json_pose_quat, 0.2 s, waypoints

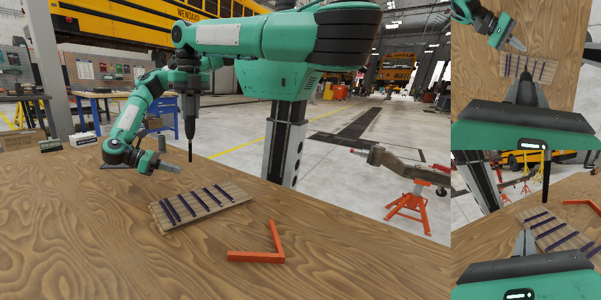R 490 -126 851, -70 63 -34, 65 76 8, 2. L 483 -62 1052, 1 0 -100, -96 28 -1, 30. Base. Camera 887 406 1155, -74 -59 -33, -64 77 4
{"right": {"position": [0.490, -0.126, 0.851], "rotation": [0.526, -0.261, -0.776, -0.229], "gripper": 0.002}, "left": {"position": [0.483, -0.062, 1.052], "rotation": [0.002, -0.600, 0.800, -0.002], "gripper": 0.030}, "base": [0.000, 0.000, 0.000]}

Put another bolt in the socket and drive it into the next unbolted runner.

{"right": {"position": [0.492, -0.072, 0.856], "rotation": [0.600, -0.276, -0.715, -0.230], "gripper": 0.000}, "left": {"position": [0.483, -0.062, 1.053], "rotation": [0.001, -0.598, 0.801, 0.001], "gripper": 0.020}, "base": [0.000, 0.001, 0.000]}
